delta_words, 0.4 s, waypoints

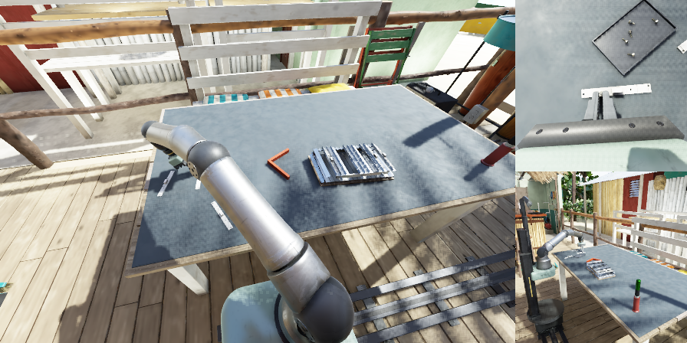R -265 607 566, 47 88 2, 6 -1 -100, 6. Base. Camera 629, 0 74 67, 100 0 0

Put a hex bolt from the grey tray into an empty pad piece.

R down 4 close 2
